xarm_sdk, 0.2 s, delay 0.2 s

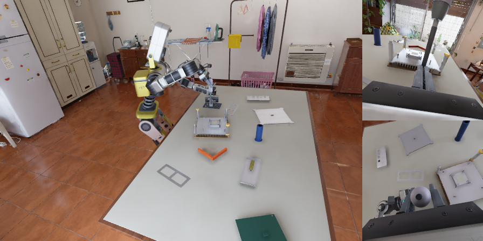R 461 -59 258, 56 -15 -82, -26 -97 0, 35. L 454 -46 83, -18 -98 -6, -98 18 0, 2. Base. Camera 296 -1560 873, -6 85 -52, 100 1 -9
right.set_servo_cartesian([461.4, -58.6, 258.1, -179.8, -35.2, -15.2])
right.set_gripper_position(267)
left.set_servo_cartesian([454.4, -46.2, 82.7, 176.9, -86.3, -97.3])
left.set_gripper_position(18)
base.move(0.0, 0.0, 0.0)

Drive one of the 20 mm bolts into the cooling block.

right.set_servo_cartesian([461.5, -57.3, 259.1, -179.8, -34.9, -15.3])
right.set_gripper_position(112)
left.set_servo_cartesian([454.3, -46.4, 84.8, 176.7, -86.8, -97.0])
left.set_gripper_position(30)
